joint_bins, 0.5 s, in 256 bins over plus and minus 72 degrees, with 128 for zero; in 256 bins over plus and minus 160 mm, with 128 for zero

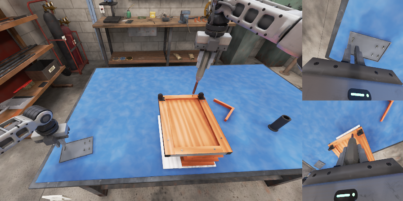R joints 96 26 -85 54 -90 99 -140, 586 -221 1112, 1 0 -100, -21 -98 -1, 29. L joints 15 58 -30 93 52 -85 -143, 375 423 822, -4 13 -99, 30 -94 -14, 12. Torso joints 489. Base. Head 0 45. Camera 122 0 1364, 71 0 -71, 0 -100 0

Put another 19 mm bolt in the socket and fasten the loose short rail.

127 129 128 130 128 127 129 0 128 128 128 128 128 128 128 27 128 128 128 128 128 128
